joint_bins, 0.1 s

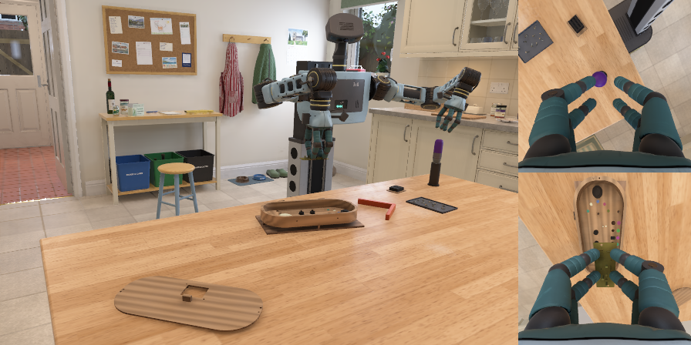R joints 80 64 -65 70 80 -103 21, 513 -480 985, 0 0 -100, 96 -30 0, 13, tips 19 -14 131, 19 15 131, -19 15 131, -19 -14 131. L joints 57 68 -40 106 105 -109 9, 403 291 1012, -17 -30 -94, -86 50 0, 24, tips 18 20 131, 19 -20 131, -19 -20 131, -19 20 131. Torso joints 669. Base. Camera 1443 -1255 1228, -83 51 -25, 52 86 2

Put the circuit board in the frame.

121 129 127 129 128 136 128 0 128 128 128 128 128 128 128 128 128 128 128 128 128 128 128 128 128 128 128 55 128 128 128 128 128 128 128 128 128 128 128 128 128 128 128 128
